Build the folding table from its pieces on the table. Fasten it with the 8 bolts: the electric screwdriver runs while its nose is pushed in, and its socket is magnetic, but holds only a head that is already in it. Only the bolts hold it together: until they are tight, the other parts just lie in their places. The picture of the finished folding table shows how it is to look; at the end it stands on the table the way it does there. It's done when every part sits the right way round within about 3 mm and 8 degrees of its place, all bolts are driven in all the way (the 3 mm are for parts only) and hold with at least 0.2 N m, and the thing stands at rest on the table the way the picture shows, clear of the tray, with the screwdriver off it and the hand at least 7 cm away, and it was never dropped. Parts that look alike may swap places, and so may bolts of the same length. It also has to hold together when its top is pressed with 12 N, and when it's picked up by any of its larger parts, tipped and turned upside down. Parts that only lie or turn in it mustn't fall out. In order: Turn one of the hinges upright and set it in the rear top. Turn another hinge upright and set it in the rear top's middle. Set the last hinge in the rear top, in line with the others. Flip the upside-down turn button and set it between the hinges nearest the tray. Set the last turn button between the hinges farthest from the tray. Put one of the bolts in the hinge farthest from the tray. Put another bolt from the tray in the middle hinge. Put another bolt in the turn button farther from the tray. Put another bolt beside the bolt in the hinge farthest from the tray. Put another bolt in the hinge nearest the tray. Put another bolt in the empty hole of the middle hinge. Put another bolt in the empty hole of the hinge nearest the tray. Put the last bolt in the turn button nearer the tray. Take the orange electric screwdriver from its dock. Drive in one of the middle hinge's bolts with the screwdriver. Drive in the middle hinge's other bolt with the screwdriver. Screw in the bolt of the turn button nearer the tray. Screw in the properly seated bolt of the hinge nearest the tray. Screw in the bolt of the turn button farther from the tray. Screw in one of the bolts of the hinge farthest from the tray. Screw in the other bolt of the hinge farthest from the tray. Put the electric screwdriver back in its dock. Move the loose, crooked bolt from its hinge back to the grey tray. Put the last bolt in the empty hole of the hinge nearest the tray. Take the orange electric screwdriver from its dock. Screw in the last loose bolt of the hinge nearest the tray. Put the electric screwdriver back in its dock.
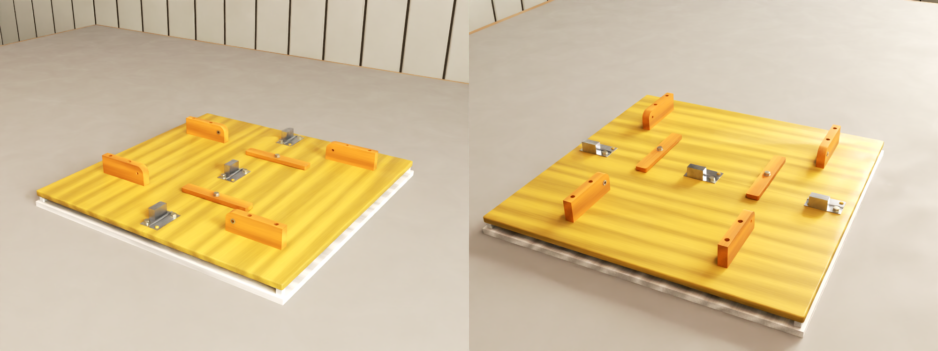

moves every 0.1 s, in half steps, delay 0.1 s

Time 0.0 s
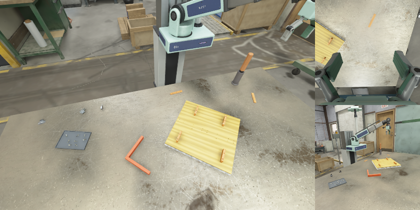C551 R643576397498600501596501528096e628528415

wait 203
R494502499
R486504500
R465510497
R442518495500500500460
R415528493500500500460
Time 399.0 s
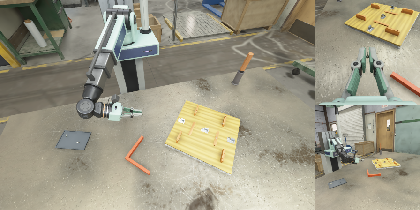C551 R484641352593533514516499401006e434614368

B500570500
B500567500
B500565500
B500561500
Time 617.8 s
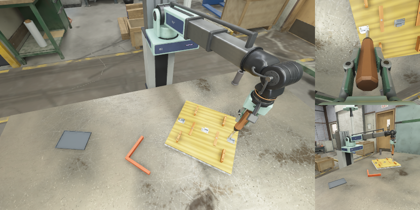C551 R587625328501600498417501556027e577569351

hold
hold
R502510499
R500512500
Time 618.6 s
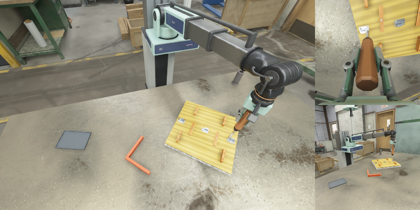C551 R587625328501600498417502556027e577569351

R500512496
R502512496
R503512498
R502512499
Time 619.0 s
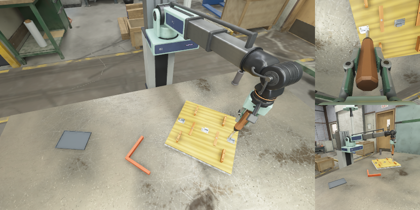C551 R587625328501600499417501556027e577569351

hold
R499512498
hold
R499514498
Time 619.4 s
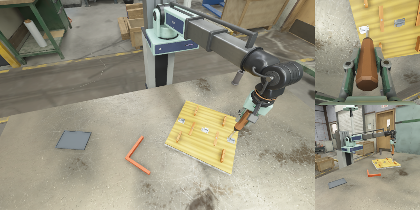C551 R587625328500600498417501556027e577569351

hold
R499512498
hold
hold
hold
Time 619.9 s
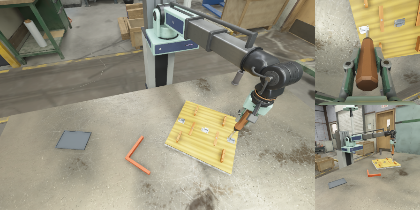C551 R587625328501600498417501556027e577569351

hold
R501514497
hold
hold
R499512498
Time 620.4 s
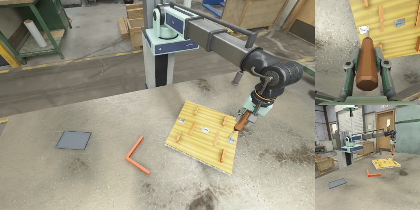C551 R587625328501600499417501556027e577569351

hold
hold
hold
R501514497
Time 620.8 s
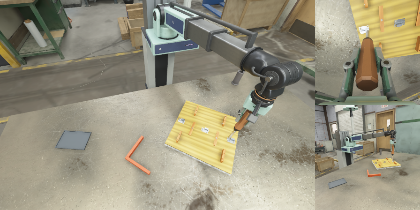C551 R587625328501600498417501556027e576569351

hold
R501512497
hold
hold
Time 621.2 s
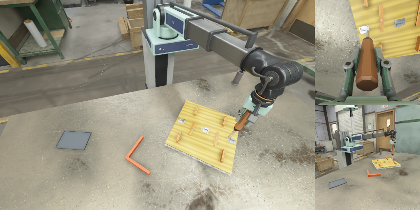C551 R587625328501600499417501556027e577569351

hold
R499514498
hold
hold
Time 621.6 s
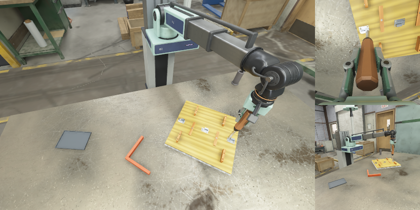C551 R587625328501600498417501556027e577569351

R501512497
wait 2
R499514498
hold
R499512498
hold
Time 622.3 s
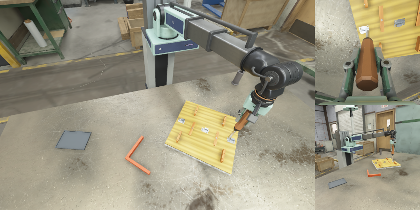C551 R587625328501600498417501556027e576569351

hold
hold
hold
hold
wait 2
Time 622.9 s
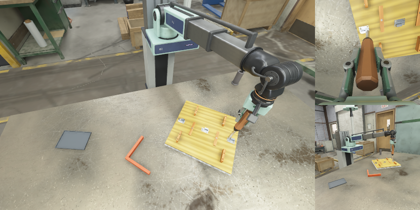C551 R587625328501600498417501556027e576569351

hold
R499508498
R500504500
R499502503
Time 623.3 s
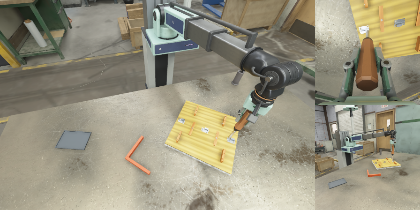C551 R587625328501600499417501556027e576569351

hold
R500504504
R502506503
R503506501
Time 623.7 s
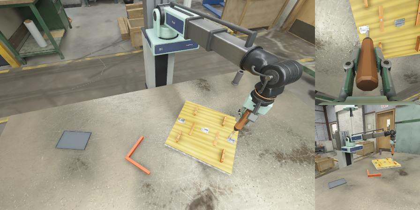C551 R587624328501600497417502556027e577569352

R504506500
R505506497
R504506495
R503506493
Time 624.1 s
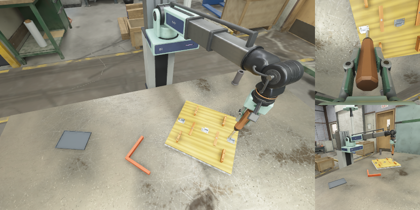C551 R587624328500600498417501556027e577569352

hold
R500506493
R498506494
R496506493
